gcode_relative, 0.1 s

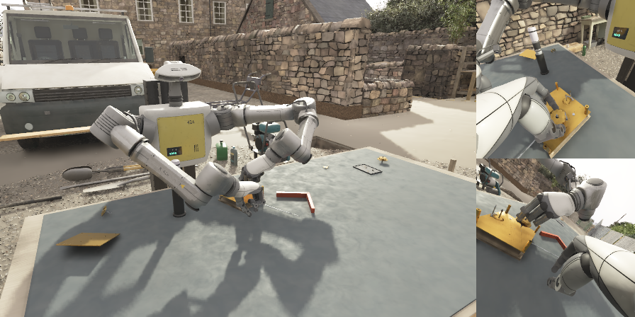R 644 71 48, -2 28 -96, -18 94 28, 3, tips 16 36 134, 17 64 136, 7 47 80, -11 43 71. L 483 150 65, -40 4 -92, 1 100 4, 19, tips 15 -26 134, 18 -73 135, 7 -49 68, -11 -46 60. Base. Camera 1404 -378 549, -84 44 -33, 46 89 -1

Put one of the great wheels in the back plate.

T1 G91 G1 X0.0 Y0.3 Z-2.4
T2 G91 G1 X0.0 Y-0.2 Z-2.5 A0.0 B0.0 C0.0 S4.0
